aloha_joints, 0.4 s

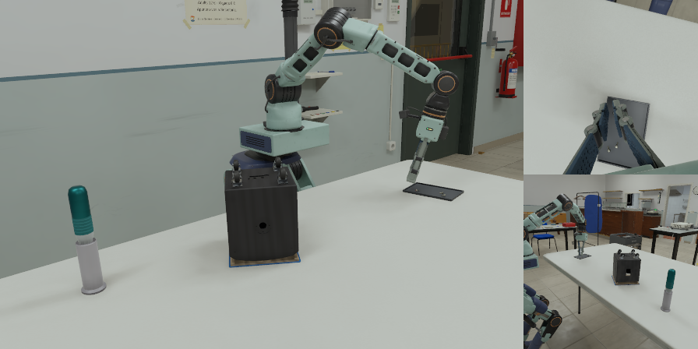R joints 13 54 43 84 139 -73 6, 530 91 814, -19 -18 -97, -57 82 -3, 12. Torso joints 280. Base. Camera 1323 -1018 1216, -79 55 -28, 58 81 -5
[0.220, 0.940, 0.750, 1.470, 2.428, -1.276, 0.102, 0.09, 0.280, 0.000, 0.000, 0.000]

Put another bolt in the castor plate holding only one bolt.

[0.213, 0.951, 0.745, 1.459, 2.427, -1.274, 0.110, 0.09, 0.280, 0.000, 0.000, 0.000]
